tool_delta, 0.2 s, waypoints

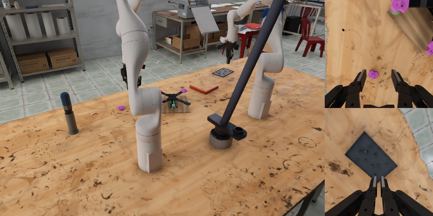R 479 584 1637, -1 100 0, 0 0 100, 7. L -166 561 1147, 1 100 0, 73 -1 -68, 57. Camera 1433, 0 52 86, 100 0 0

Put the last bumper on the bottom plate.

R500500500500500500501 L459486511500500476497
